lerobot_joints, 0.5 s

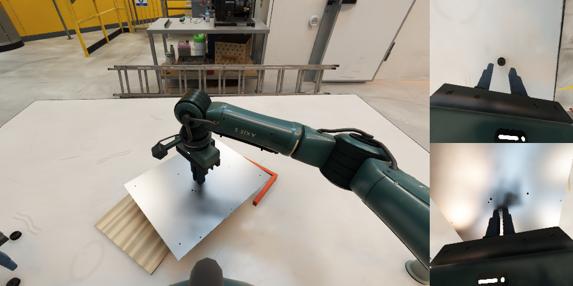R joints 73 7 -75 83 -109 100 -59, 455 28 96, -1 0 -100, 75 66 0, 8. L joints 111 108 -125 130 -105 83 -95, 255 422 55, 0 0 -100, -87 49 0, 34. Torso joints 330. Base. Camera 114 -3 506, 76 -3 -65, -3 -100 0
{"right_j1.pos": 72.6, "right_j2.pos": 7.2, "right_j3.pos": -74.8, "right_j4.pos": 83.3, "right_j5.pos": -108.7, "right_j6.pos": 100.2, "right_j7.pos": -58.9, "right_grip.pos": 7, "left_j1.pos": 110.9, "left_j2.pos": 108.4, "left_j3.pos": -124.8, "left_j4.pos": 130.4, "left_j5.pos": -104.8, "left_j6.pos": 83.2, "left_j7.pos": -94.6, "left_grip.pos": 31, "t1.pos": 329.8, "forward.pos": 0.0, "left.pos": 0.0, "turn_left.pos": 0.0}

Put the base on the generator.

{"right_j1.pos": 74.9, "right_j2.pos": -10.2, "right_j3.pos": -77.7, "right_j4.pos": 67.5, "right_j5.pos": -109.5, "right_j6.pos": 97.6, "right_j7.pos": -69.4, "right_grip.pos": 0, "left_j1.pos": 111.1, "left_j2.pos": 108.7, "left_j3.pos": -124.1, "left_j4.pos": 130.7, "left_j5.pos": -104.3, "left_j6.pos": 84.0, "left_j7.pos": -94.7, "left_grip.pos": 31, "t1.pos": 325.7, "forward.pos": -0.1, "left.pos": 0.2, "turn_left.pos": 0.0}
